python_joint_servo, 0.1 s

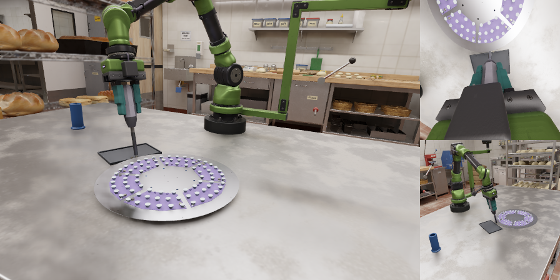R joints 30 26 11 96 -11 69 -109, 426 -117 132, 8 19 -98, 91 -41 -1, 30. Camera 933 319 263, -88 -36 -30, -39 92 5
arm.servo_j([0.519, 0.457, 0.194, 1.667, -0.189, 1.201, -1.902])
arm.gripper.move(0.030)

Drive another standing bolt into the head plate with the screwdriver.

arm.servo_j([0.519, 0.460, 0.194, 1.670, -0.187, 1.194, -1.901])
arm.gripper.move(0.001)
